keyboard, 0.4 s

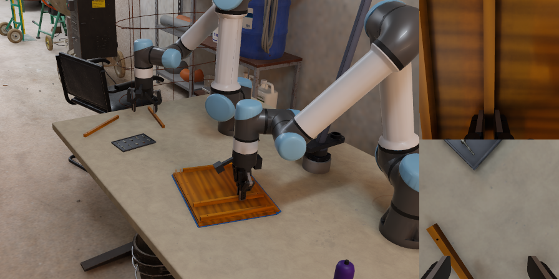R -250 719 1807, 0 100 0, -99 0 12, 83. L 129 747 1212, 0 100 0, -32 0 95, 10. Camera 1547, 2 43 90, 100 -4 0

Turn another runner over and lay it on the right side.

L> f3 x9
